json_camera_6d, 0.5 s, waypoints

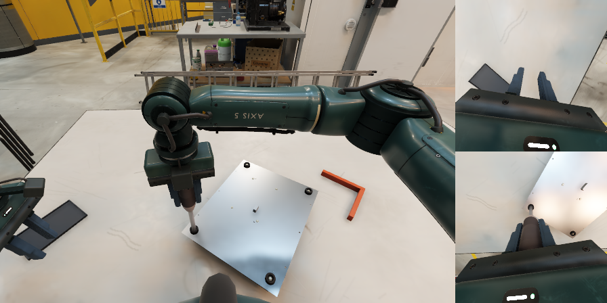R -81 94 428, 0 76 65, 98 -14 17, 30. L -362 181 412, 18 74 65, 5 65 -76, 30. Base. Camera 532, 0 -76 -65
{"right": {"position": [-0.081, 0.094, 0.428], "rotation": [-0.220, -0.630, 0.745, 0.976, -0.143, 0.167], "gripper": 0.030}, "left": {"position": [-0.362, 0.181, 0.412], "rotation": [0.983, -0.163, -0.081, 0.046, 0.650, -0.759], "gripper": 0.030}, "base": [0.000, 0.000, 0.000]}

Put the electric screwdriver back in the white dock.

{"right": {"position": [-0.081, 0.097, 0.430], "rotation": [-0.219, -0.628, 0.747, 0.976, -0.143, 0.166], "gripper": 0.001}, "left": {"position": [-0.362, 0.181, 0.412], "rotation": [0.983, -0.163, -0.081, 0.046, 0.650, -0.759], "gripper": 0.030}, "base": [0.000, 0.000, 0.000]}
